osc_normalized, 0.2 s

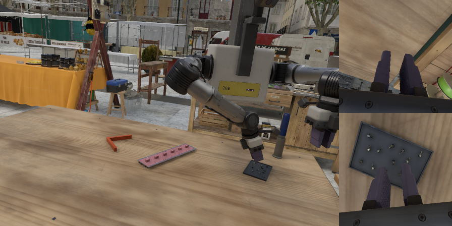R 359 31 73, 2 43 -90, 100 -4 0, 20. L 619 86 257, 0 0 -100, 0 100 0, 18. Base. Camera 1262 -411 501, -96 6 -28, 4 100 9

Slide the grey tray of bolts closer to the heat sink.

[0.050, -0.089, -0.093, 0.002, 0.001, 0.016, 0.85, 0.000, 0.000, 0.000, 0.000, 0.000, 0.000, 0.62, 0.000, 0.000, 0.000]
